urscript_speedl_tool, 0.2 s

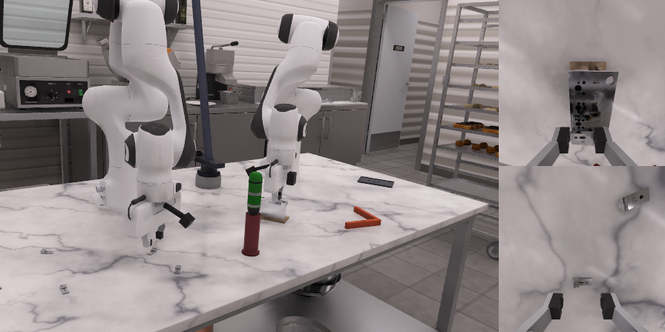R -212 454 995, 0 100 0, -36 0 -93, 42. L 115 415 1283, 0 100 0, 35 0 94, 27. Camera 1257, 2 25 97, 100 -6 0

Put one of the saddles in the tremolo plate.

speedl(in_tool([-0.032, 0.000, 0.010, 0.00, 0.00, 0.00]), a=5) # right
rq_move(121) # right
speedl(in_tool([-0.008, 0.007, 0.010, 0.00, 0.00, 0.00]), a=5) # left
rq_move(255) # left
